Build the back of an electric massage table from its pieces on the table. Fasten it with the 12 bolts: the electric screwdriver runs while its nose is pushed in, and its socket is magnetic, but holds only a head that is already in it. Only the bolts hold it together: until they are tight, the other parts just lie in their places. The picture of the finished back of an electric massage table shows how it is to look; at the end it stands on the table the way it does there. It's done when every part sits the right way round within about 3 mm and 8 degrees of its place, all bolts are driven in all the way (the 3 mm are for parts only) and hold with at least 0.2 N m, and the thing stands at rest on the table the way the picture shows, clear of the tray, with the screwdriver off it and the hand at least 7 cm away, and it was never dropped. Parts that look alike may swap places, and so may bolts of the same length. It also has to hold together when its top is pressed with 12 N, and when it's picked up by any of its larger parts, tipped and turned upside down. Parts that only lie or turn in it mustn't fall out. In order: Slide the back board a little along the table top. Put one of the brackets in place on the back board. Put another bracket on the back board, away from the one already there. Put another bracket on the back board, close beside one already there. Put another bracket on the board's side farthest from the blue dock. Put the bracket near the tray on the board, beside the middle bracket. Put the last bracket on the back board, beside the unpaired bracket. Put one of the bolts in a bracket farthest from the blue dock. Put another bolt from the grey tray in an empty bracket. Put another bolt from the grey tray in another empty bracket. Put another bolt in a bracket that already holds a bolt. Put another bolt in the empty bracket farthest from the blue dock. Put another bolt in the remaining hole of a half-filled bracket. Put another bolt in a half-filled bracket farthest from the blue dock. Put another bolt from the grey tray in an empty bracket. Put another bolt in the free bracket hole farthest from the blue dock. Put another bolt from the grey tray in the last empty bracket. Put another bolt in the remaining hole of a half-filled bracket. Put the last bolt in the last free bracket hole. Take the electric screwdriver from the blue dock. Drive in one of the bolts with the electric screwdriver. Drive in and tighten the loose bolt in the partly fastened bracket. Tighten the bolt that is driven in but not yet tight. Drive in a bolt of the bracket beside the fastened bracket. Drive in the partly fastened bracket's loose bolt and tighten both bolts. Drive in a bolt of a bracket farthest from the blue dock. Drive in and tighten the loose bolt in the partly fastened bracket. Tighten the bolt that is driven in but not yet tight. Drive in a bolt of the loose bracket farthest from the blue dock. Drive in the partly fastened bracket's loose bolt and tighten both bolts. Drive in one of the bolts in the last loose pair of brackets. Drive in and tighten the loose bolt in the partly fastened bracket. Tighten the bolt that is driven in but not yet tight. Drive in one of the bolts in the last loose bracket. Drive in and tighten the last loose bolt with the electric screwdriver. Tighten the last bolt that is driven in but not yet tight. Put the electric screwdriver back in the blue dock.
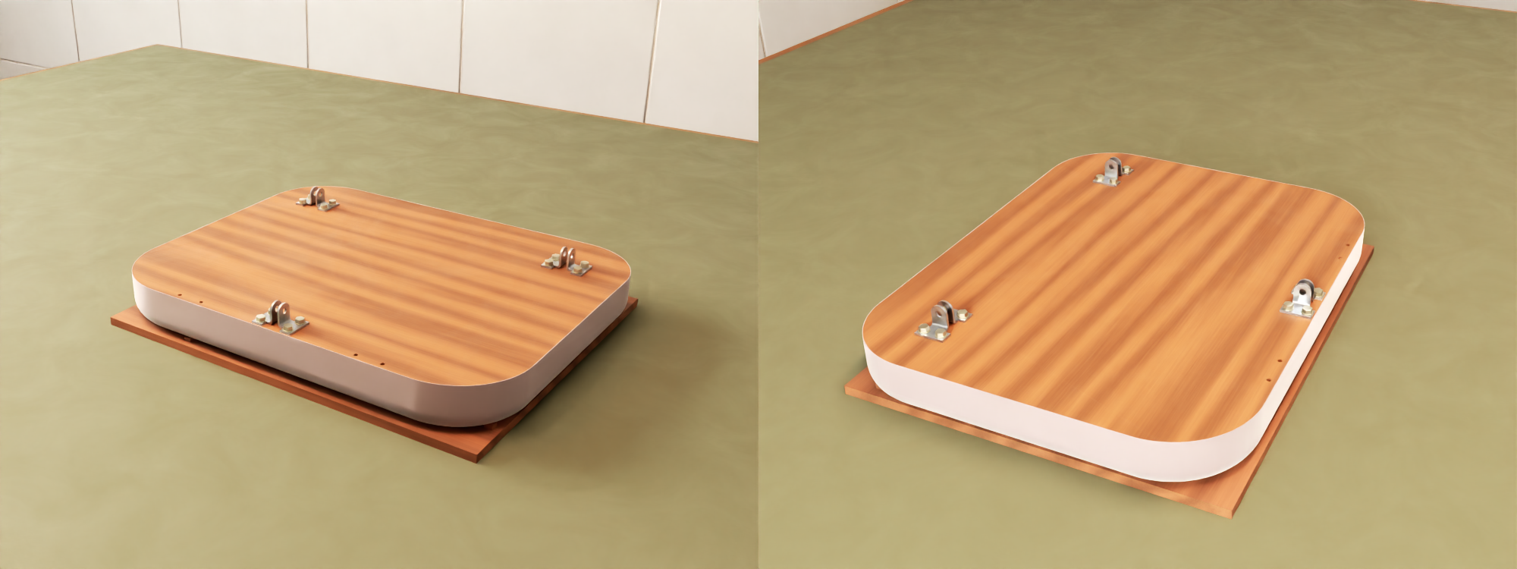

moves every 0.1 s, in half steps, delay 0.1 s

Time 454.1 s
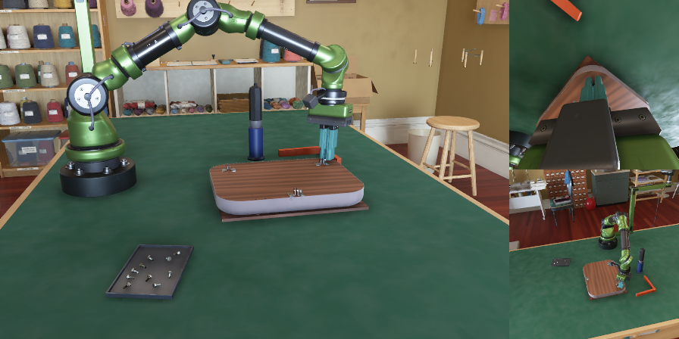C518 R543580517496600492586500450005e472498526

R500500500
hold
hold
hold
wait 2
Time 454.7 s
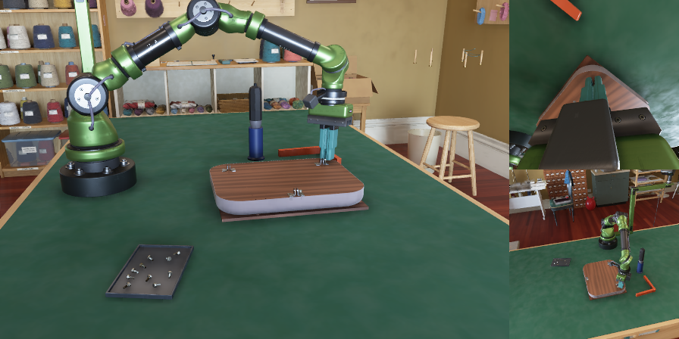C518 R543580517496600492586500450005e472498526

hold
hold
R500500503
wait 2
R500502500
R500504500
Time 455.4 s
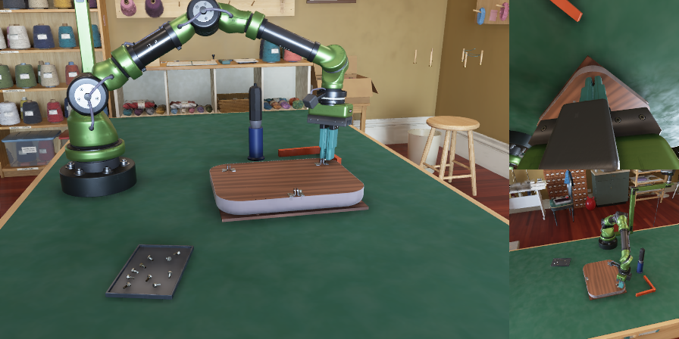C518 R543580518496600492586500450005e472498526

R500506500
hold
R500504500
hold
